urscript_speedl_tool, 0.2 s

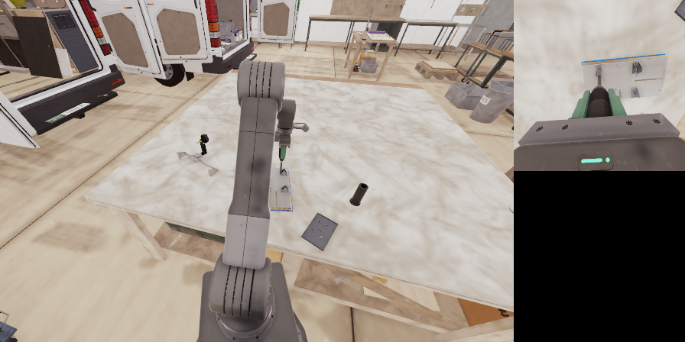R 123 576 738, 2 100 0, -5 0 -100, 32. Base. Camera 736, 0 68 73, 100 0 0

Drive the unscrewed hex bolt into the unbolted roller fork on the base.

speedl(in_tool([0.002, -0.001, 0.006, 0.00, 0.00, 0.00]), a=5)
rq_move(255)
set_base([0.000, 0.000, 0.00])
